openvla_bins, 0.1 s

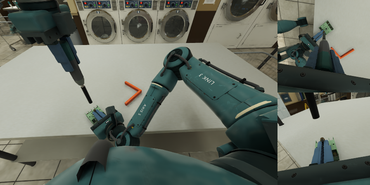R -183 92 459, -71 -30 63, 68 -53 51, 4. L -187 -81 292, 2 70 72, 6 -72 69, 28. Base. Head -17 46. Camera 453, 0 -70 -72

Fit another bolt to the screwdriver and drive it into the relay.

128 128 128 128 128 128 1 128 128 128 128 128 128 0 128 128 128 128 128
